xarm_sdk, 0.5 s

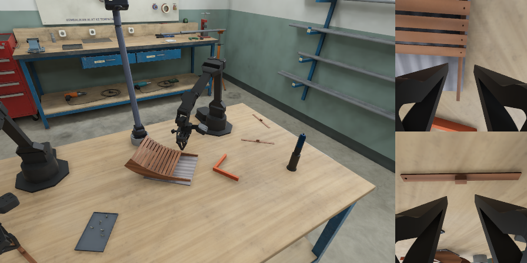R 438 -530 66, -19 34 -92, -85 -52 -2, 33. L 237 153 69, -1 0 -100, -77 64 1, 31. Camera 1048 -253 751, -72 43 -54, 49 87 4
right.set_servo_cartesian([437.9, -529.9, 66.0, -178.9, 22.5, -58.3])
right.set_gripper_position(419)
left.set_servo_cartesian([236.9, 153.0, 69.5, 179.5, -0.3, -129.8])
left.set_gripper_position(393)

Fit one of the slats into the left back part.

right.set_servo_cartesian([438.2, -530.2, 65.4, -178.9, 22.5, -58.2])
right.set_gripper_position(420)
left.set_servo_cartesian([238.3, 151.6, 72.1, 179.8, -0.4, -129.8])
